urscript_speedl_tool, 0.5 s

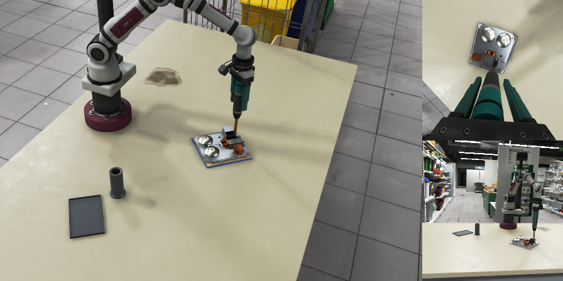R 154 892 1273, 2 100 -2, -55 3 83, 51. Camera 1820, 4 64 77, 100 -7 0

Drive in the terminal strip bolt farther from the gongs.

speedl(in_tool([0.000, 0.000, 0.000, 0.01, 0.00, 1.14]), a=5)
rq_move(93)
